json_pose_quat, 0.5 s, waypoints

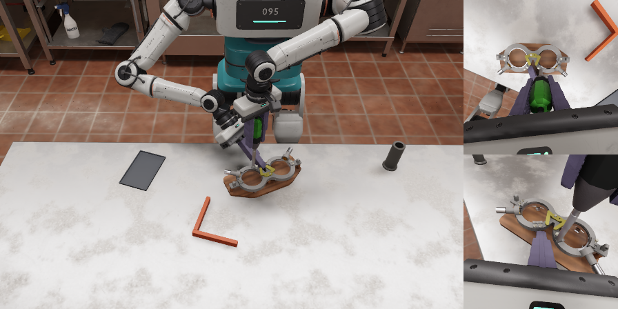R 428 -23 25, 48 59 -64, 78 -63 0, 0. L 450 -51 165, 0 0 -100, 56 -83 0, 33. Base. Camera 1245 -138 984, -67 2 -74, 2 100 0
{"right": {"position": [0.428, -0.023, 0.025], "rotation": [0.182, -0.819, -0.388, -0.381], "gripper": 0.000}, "left": {"position": [0.450, -0.051, 0.165], "rotation": [0.002, -0.957, -0.291, 0.001], "gripper": 0.033}, "base": [0.000, 0.000, 0.000]}

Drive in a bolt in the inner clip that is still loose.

{"right": {"position": [0.426, -0.027, 0.011], "rotation": [0.177, -0.827, -0.388, -0.366]}, "left": {"position": [0.451, -0.051, 0.160], "gripper": 0.010}}
